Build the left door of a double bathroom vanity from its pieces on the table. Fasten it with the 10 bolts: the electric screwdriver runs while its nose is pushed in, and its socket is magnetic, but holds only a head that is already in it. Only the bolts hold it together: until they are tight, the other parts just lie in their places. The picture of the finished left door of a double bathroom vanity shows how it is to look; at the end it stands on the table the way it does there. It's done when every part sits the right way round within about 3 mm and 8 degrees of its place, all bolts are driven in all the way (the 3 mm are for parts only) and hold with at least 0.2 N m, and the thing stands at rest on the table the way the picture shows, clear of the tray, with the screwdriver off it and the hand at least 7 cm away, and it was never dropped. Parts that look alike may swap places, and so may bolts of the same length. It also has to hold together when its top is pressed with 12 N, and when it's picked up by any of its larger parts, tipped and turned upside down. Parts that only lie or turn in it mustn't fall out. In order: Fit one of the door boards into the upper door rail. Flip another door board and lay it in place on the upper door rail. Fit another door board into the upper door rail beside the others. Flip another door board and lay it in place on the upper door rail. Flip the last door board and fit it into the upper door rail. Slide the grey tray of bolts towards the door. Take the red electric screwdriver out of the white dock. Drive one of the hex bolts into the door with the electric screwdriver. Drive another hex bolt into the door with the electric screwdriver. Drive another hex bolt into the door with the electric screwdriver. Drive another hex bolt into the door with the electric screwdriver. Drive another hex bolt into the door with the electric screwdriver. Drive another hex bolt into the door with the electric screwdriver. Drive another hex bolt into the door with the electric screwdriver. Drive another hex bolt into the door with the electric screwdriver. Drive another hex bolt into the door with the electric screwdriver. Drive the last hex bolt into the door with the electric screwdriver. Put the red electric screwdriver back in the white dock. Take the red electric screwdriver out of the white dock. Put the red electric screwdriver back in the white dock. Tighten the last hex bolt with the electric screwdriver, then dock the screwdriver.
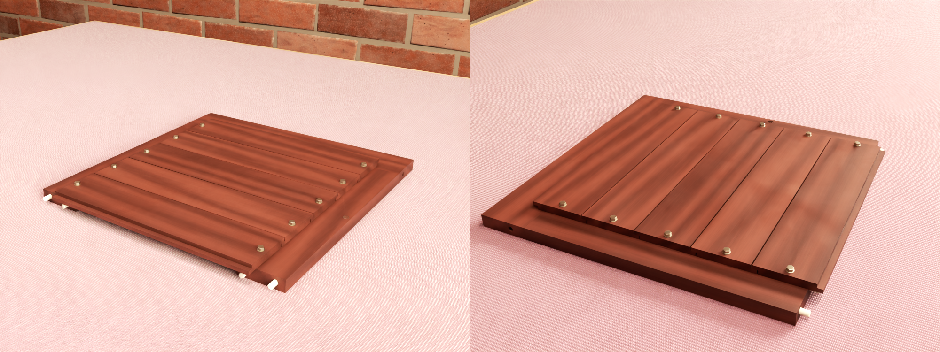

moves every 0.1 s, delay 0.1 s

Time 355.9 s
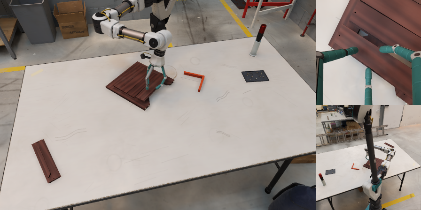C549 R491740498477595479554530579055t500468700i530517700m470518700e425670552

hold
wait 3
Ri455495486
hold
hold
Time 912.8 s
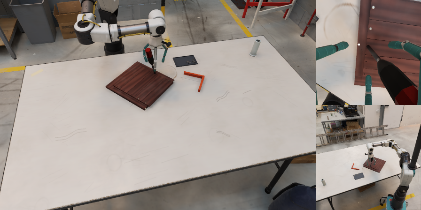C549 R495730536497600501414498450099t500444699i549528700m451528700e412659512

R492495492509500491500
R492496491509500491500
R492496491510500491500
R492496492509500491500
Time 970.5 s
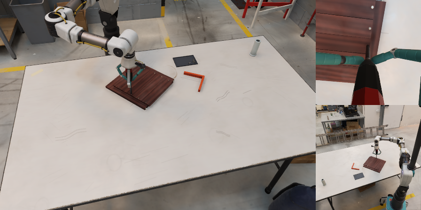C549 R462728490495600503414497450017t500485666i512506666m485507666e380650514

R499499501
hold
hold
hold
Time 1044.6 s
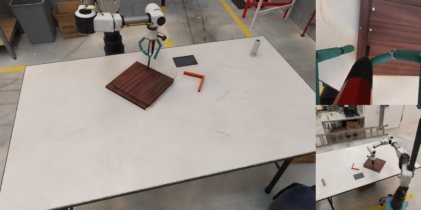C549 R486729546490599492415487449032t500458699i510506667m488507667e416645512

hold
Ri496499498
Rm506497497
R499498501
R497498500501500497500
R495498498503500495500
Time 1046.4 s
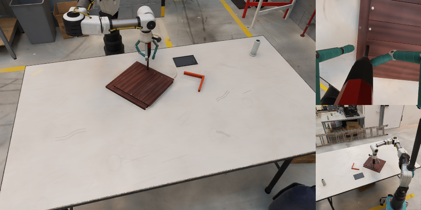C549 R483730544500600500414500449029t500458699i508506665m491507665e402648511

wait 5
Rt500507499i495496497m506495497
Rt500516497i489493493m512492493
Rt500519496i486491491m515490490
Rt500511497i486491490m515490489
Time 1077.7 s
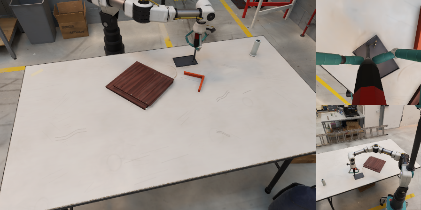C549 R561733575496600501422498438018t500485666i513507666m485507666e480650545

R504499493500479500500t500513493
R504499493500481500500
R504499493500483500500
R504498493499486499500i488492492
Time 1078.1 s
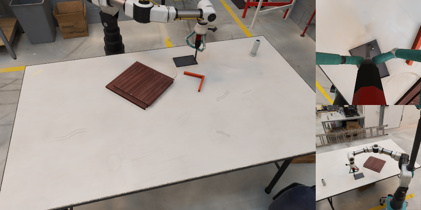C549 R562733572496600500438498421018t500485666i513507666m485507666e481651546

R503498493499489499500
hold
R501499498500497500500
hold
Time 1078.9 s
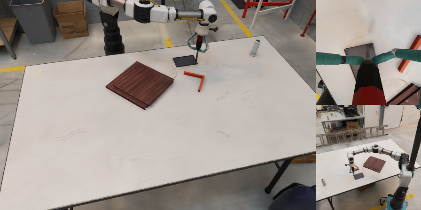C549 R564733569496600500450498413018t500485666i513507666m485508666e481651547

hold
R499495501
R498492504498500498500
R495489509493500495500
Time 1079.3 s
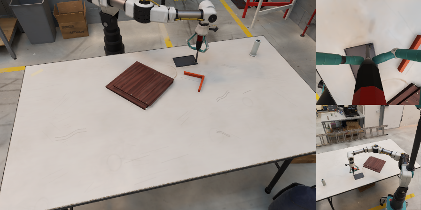C549 R564733569496600499450498413018t500485666i513507666m485508666e481651546

R491489516486501492500
R486493525478501488500e499483501
R484499531473502485500
R483505533470502483500
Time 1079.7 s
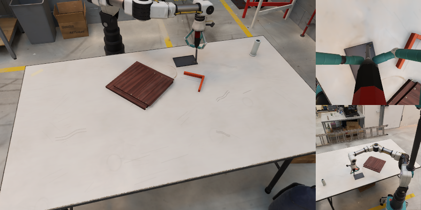C549 R561731573507598479449486415018t500485666i513507666m485508666e480645546

R482509532469502482500
R482513530469501482500
R483516529470501482500
R484520527470501482500
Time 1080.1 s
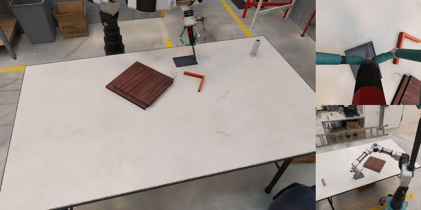C549 R557735581524582447443468424018t500485666i513507666m485508666e487641556

R486522526471501483500
R487525524471500483500
R489523520475500485500
R493515514483500490500
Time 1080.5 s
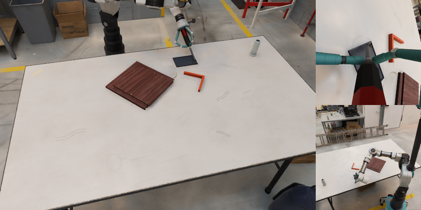C549 R554741586536555425436456437018t500485666i513507666m485508666e497648576

hold
hold
hold
hold
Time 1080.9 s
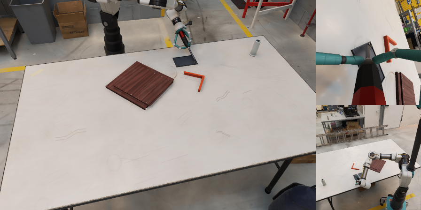C549 R554742587538547421433454441018t500485666i513507666m485508666e499651581

hold
hold
hold
hold
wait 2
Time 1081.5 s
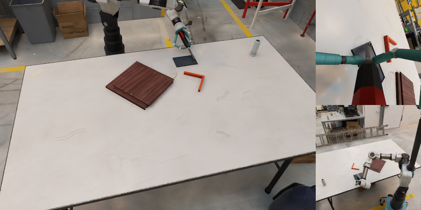C549 R554742587538547421434454441018t500485666i513507666m485508666e499651582

hold
hold
Ri488493493
hold
hold
hold
hold
hold
hold
hold
hold
hold
hold
hold
hold
hold
hold
Rm516489489
hold
hold
hold
hold
hold
hold
hold
hold
Rm517489489
hold
hold
hold
hold
hold
hold
hold
hold
Ri489493493
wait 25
Rt500513492
hold
hold
hold
hold
hold
hold
hold
hold
hold
hold
hold
hold
hold
hold
hold
hold
hold
hold
hold
hold
hold
hold
R500499500
R503500498
R505501496
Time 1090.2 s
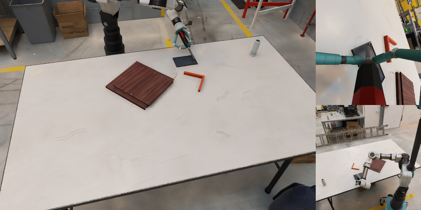C549 R554742587538547421434454441018t500485666i513507666m485507666e499651581

R505502495
R504501496501500500500
R503500496
R502500497
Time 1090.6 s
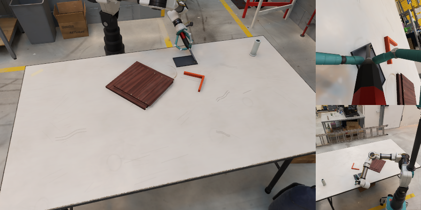C549 R556743585538547421433455441018t500485666i513507666m485508666e499652581

R502500497
R501500498t500512493
R501500498500499500500m516489489
R501502499498499499500
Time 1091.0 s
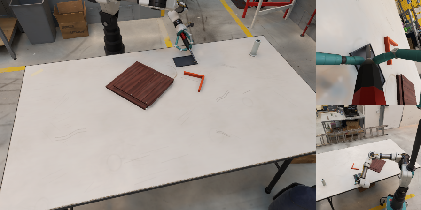C549 R556743584538547420433455441018t500485666i513508666m486508666e499652580

R500505501496499498500
R500507502494500497500
R500508503493500496500
R500509502493500495500
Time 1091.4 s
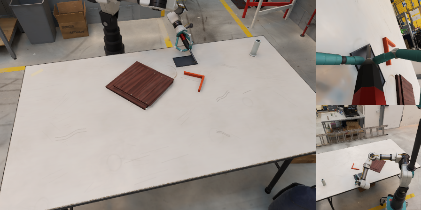C549 R556745584539542418432453444018t500486666i513508666m486508666e499654583

R500509502493499495500
R500508501493499496500m516489490
R501506500495499497500m516489489
R502504498
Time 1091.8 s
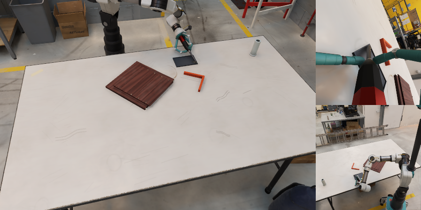C549 R556747585541532415430452448018t500486666i513508666m486509666e500659589

R503503496
R503502495
R504501494
hold
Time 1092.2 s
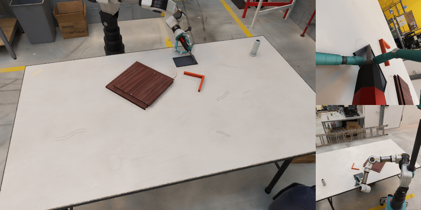C549 R556747584541530414429451449018t500486666i514508666m486509666e501661591

R503501495t500511494
Rm515488490
hold
R501498499m517488488
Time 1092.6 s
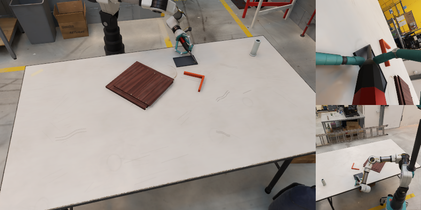C549 R557748584541530414429451449018t500487666i514508666m486508666e500661590

R499496501t500510494i488491492
R497494503
R495493505
R494490506502500501500m517489489
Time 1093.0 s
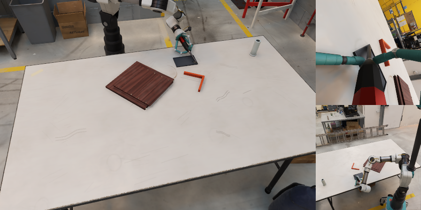C549 R556747584541530414429451449018t500486666i514508666m485507666e501661590

R494486507505500502500
R496479504511500506500m518490488
R499470499519500511500
R503462493526500515500
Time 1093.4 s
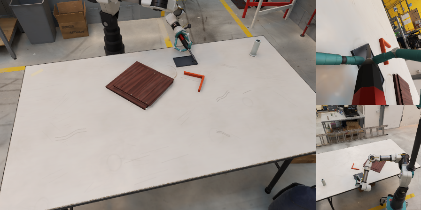C549 R555744586540537416431453446018t500486666i514507666m485507666e500657588

R506459488531500517500i487493492
R508459485533500518500
R509462482533500519500
R511465479533500519500i487492492
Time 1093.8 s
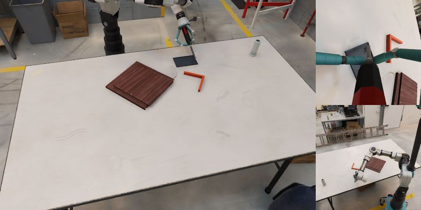C549 R556734583531568434439461432018t500486666i514507666m485507666e494642568

R513468477533500518500
R514472474533500518500
R515475472533500518500
R515479470533500517500
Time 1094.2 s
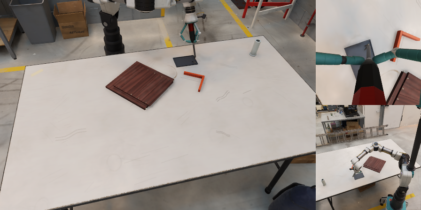C549 R558726578514592463445476420018t500486666i514507666m486507666e483639551

R515483470532500517500
R512487475526500513500
R507492485517500508500t500510494
hold
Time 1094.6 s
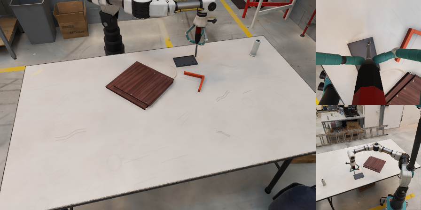C549 R562722570497600496447495415018t500486666i514507666m486507666e479644545

hold
hold
hold
R499498501499500500500
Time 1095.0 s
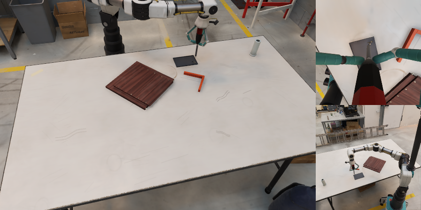C549 R562722570496600500447498415018t500486666i514507666m486507666e480646545

R499498501m518491488
hold
hold
Ri486493491
hold
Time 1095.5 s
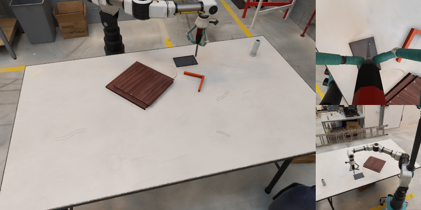C549 R562722570496600499447497415018t500486666i514507666m486507666e480646545

Rt500510495
hold
hold
hold
hold
hold
hold
hold
hold
hold
hold
hold
hold
hold
Ri485493491
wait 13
R498497501
R489497494
R478497485500500501500
R464497473501500502500m518491488
R454498464502500503500
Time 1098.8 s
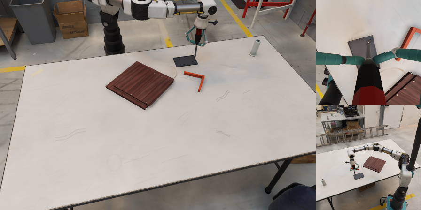C549 R560722568496600499447497415018t500486666i514507666m486507666e477646543

R448498460503500503500
R444498459503500503500
R443498459503500504500
R443497459502500504500
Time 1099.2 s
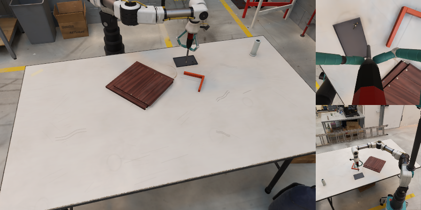C549 R544722556493600502447498415018t500486666i514507666m486507666e464646530

R444497460502500504500
R445497460502500504500e450500473
R445497460503500504500
R445498459503500504500t500509495
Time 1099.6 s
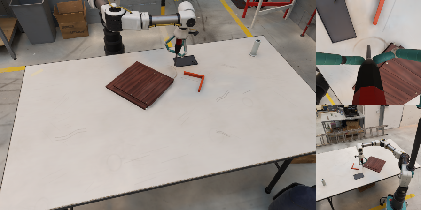C549 R525722543490599505447498415018t500486666i514507666m486507666e447647520

R444498460503500504500
R443498460502500504500
R443498460502500504500i485494491
R443498460502500504500
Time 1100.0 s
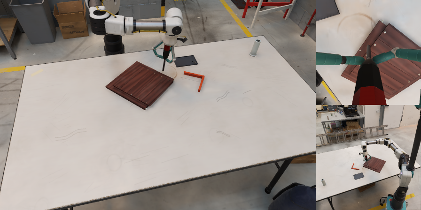C549 R507722531486599508447499415018t500486666i514507666m486507666e429648514

R444498460502500504500e451502493
R444498460502500504500
R445497460502500504500
R446498461502500504500
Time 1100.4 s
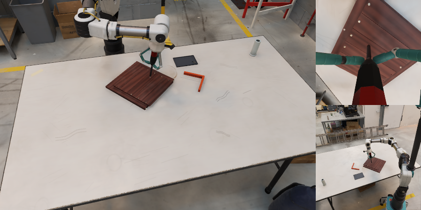C549 R489722518483598511447500415018t500486666i514508666m486507666e413648511

R450499462502500503500
R453498465502500503500m519492488
R456498468
R459497471501500503500
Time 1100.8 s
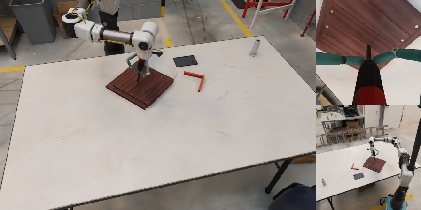C549 R470722504479597514447501415018t500486666i514508666m486507666e397650511

R463498474i484493490m518492488
R467499477501500503500
R476499484
R486498492
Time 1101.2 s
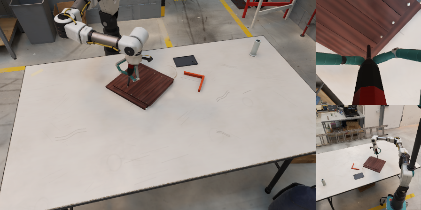C549 R457722496476596515447501415018t500486666i514508666m486507666e390650512

hold
hold
Rt500509496
hold
